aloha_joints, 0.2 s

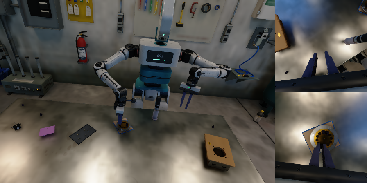R joints 68 44 -78 87 74 -85 132, 505 -259 42, 0 0 -100, 100 0 0, 10. L joints 82 53 -77 121 81 -89 42, 433 189 179, 19 -9 -98, -42 -91 0, 28. Torso joints 352. Base. Camera 1304 -185 855, -83 3 -56, -3 100 9
[1.429, 0.929, -1.352, 2.108, 1.411, -1.546, 0.726, 0.22, 1.185, 0.770, -1.369, 1.518, 1.297, -1.488, 2.300, 0.08, 0.352, 0.000, 0.000, 0.000]

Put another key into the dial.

[1.429, 0.927, -1.352, 2.106, 1.411, -1.547, 0.725, 0.22, 1.182, 0.765, -1.370, 1.510, 1.295, -1.482, 2.296, 0.00, 0.352, 0.000, 0.000, 0.000]
